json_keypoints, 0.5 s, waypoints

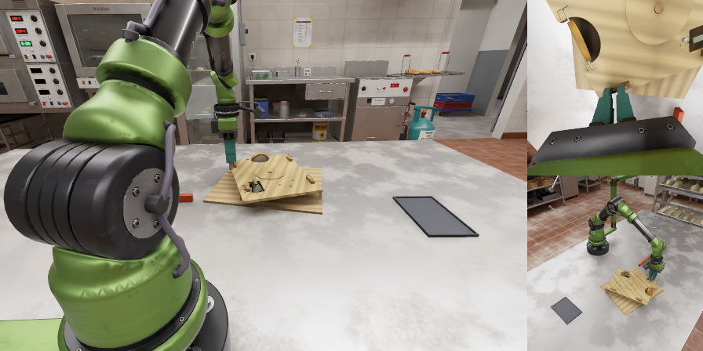R 500 -46 58, 0 -1 -100, -100 -6 0, 11. Camera -174 -122 314, 90 -2 -43, -3 -100 -1
{"arm": {"points": [499.8, -45.0, 177.9, 515.7, -44.9, 57.9, 484.3, -46.6, 57.8]}}

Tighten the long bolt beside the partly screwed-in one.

{"arm": {"points": [496.6, -46.3, 178.0, 509.7, -37.2, 58.1, 484.7, -56.2, 58.0]}}
